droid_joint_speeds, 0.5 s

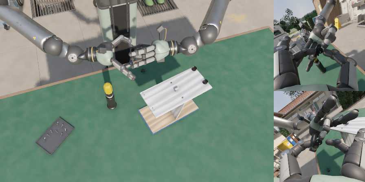R joints -6 58 -33 120 -18 29 151, 382 -65 1040, 26 97 0, 85 -23 -47, 30, tips 0 -25 129, 23 100 131, 0 23 131, -23 103 129. L joints 27 35 -51 103 -49 30 90, 379 -75 1041, -23 -97 -5, -85 22 -48, 16, tips 0 18 128, 23 -82 143, 0 -15 130, -23 -87 141. Torso joints 842. Base. Camera 863 -233 1634, -46 18 -87, 33 94 2

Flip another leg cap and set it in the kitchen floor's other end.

[-0.19, 0.25, 0.10, 0.00, 0.17, 0.22, 0.06, 0.76, 0.000, 0.000, 0.000, 0.000, 0.002, -0.003, 0.000, 0.000, 0.000, 0.000, 0.000, 0.000, 0.00, 0.00, 0.00, 0.00, 0.00, 0.00, 0.01, 0.99, 0.000, 0.000, 0.000, 0.000, 0.000, 0.000, 0.000, 0.000, 0.000, 0.000, 0.000, 0.000, -0.002, 0.000, 0.000, 0.000]
